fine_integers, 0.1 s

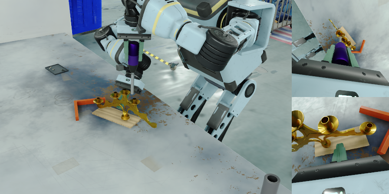R 483 27 792, 64 29 -71, 39 -92 -2, 0. L 474 124 1034, 1 -6 -100, 87 -49 4, 36. Base. Camera 1000 1012 1442, -48 -73 -48, -84 54 1
48292,2748,79188,-27074,-5403,-11031,0,47446,12439,103391,26628,15451,-327,3648,0,0,0

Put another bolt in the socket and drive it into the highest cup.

48000,-328,80823,-27380,-3971,-10215,900,46493,11286,104471,24947,14486,-1542,31,-8,4,0
